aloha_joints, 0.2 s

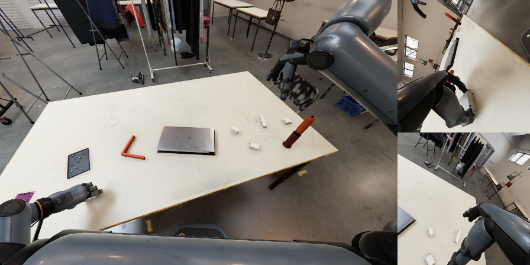R joints 44 74 -18 124 67 -91 49, 560 -259 378, 0 0 -100, 100 0 0, 96, tips 17 -13 122, 29 106 123, 6 107 125, -18 107 121. L joints -39 13 40 124 79 -78 -98, 268 472 22, 39 15 -91, -57 82 -11, 27, tips 17 -16 124, 26 -77 125, 6 -44 75, -13 -40 66. Torso joints 644. Base. Camera 127 3 634, 64 2 -77, 4 -100 0
[-0.676, 0.226, 0.704, 2.157, 1.377, -1.357, -1.702, 0.29, 0.017, -0.016, 0.124, 0.026, -0.077, 0.125, 0.006, -0.044, 0.075, -0.013, -0.040, 0.066, 0.759, 1.289, -0.321, 2.160, 1.161, -1.582, 0.864, 1.00, 0.017, -0.013, 0.122, 0.029, 0.106, 0.123, 0.006, 0.107, 0.125, -0.018, 0.107, 0.121, 0.644, 0.000, 0.000, 0.000]

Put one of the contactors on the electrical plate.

[-0.676, 0.226, 0.704, 2.158, 1.377, -1.357, -1.701, 0.23, 0.017, -0.021, 0.124, 0.026, -0.072, 0.125, 0.006, -0.044, 0.075, -0.013, -0.040, 0.067, 0.759, 1.289, -0.321, 2.159, 1.161, -1.582, 0.864, 1.00, 0.017, -0.013, 0.122, 0.029, 0.106, 0.124, 0.006, 0.107, 0.125, -0.018, 0.107, 0.121, 0.644, 0.000, 0.000, 0.000]
